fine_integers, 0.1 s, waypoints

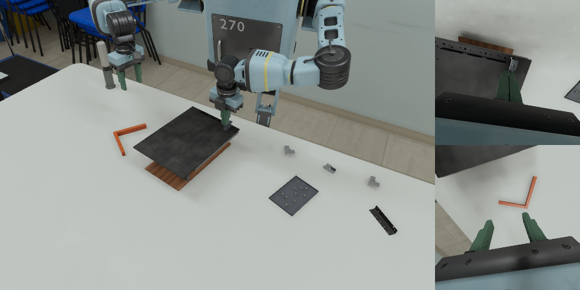R 393 -324 237, 0 0 -100, 94 -35 0, 56. L 351 13 130, -2 0 -100, 32 95 -1, 0. Base. Camera 1220 262 826, -71 -22 -67, -32 95 3
39284,-32353,23683,-25774,-17938,18,5644,35050,1342,13010,-5060,-30806,31,0,0,0,0

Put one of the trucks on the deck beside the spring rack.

39311,-32353,23694,-25730,-17979,-50,5644,35051,1343,12813,-5059,-30803,37,0,-38,-15,4
